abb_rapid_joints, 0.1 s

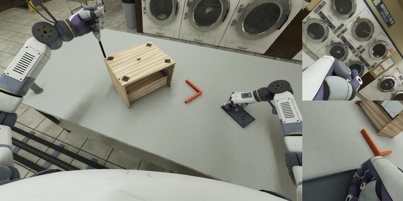R joints 28 44 -10 65 84 -91 -87, 526 -406 -4, 2 7 -100, 20 98 7, 0, tips 18 40 104, 19 54 106, 7 44 64, -10 42 57, -22 41 51. L joints 47 54 -30 95 117 -29 42, 643 215 402, 14 -99 1, -99 -14 -7, 0, tips 35 -65 102, 20 -39 67, 5 -38 67, -9 -33 63, -21 -31 61. Torso joints 650. Base. Camera 122 7 591, 58 5 -81, 9 -100 0
T_ROB_R: MoveAbsJ [28.1,43.5,-10.2,65.1,84.4,-91.4,-86.8], vmax, fine, tool0;
T_ROB_R: g_MoveTo 0.0;
T_ROB_R: Set_thumb [18.3,40.5,104.0];
T_ROB_R: Set_index [19.1,54.2,105.7];
T_ROB_R: Set_middle [6.8,44.3,64.0];
T_ROB_R: Set_ring [-10.1,42.5,56.5];
T_ROB_R: Set_little [-21.6,41.1,51.3];
T_ROB_L: MoveAbsJ [47.1,53.8,-30.2,94.8,116.5,-29.2,42.1], vmax, fine, tool0;
T_ROB_L: g_MoveTo 0.0;
T_ROB_L: Set_thumb [34.9,-65.3,101.8];
T_ROB_L: Set_index [20.0,-38.9,67.0];
T_ROB_L: Set_middle [5.3,-37.5,67.0];
T_ROB_L: Set_ring [-9.1,-32.7,63.0];
T_ROB_L: Set_little [-21.2,-31.2,60.8];
Set_torso [649.9];
Set_base [0.0,0.0,0.0];

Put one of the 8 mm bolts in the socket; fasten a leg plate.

T_ROB_R: MoveAbsJ [28.2,43.3,-10.3,64.6,84.2,-91.3,-87.2], vmax, fine, tool0;
T_ROB_R: g_MoveTo 0.5;
T_ROB_R: Set_thumb [18.3,42.2,103.8];
T_ROB_R: Set_index [19.1,53.1,105.7];
T_ROB_R: Set_middle [6.8,44.3,63.9];
T_ROB_R: Set_ring [-10.5,42.0,56.8];
T_ROB_R: Set_little [-21.0,40.8,52.2];
T_ROB_L: MoveAbsJ [47.5,53.9,-30.6,94.7,116.1,-29.2,42.5], vmax, fine, tool0;
T_ROB_L: Set_thumb [32.9,-69.3,99.8];
T_ROB_L: Set_index [20.9,-46.0,55.1];
T_ROB_L: Set_middle [4.5,-45.5,57.0];
T_ROB_L: Set_ring [-10.4,-43.5,53.4];
T_ROB_L: Set_little [-22.4,-41.2,47.7];
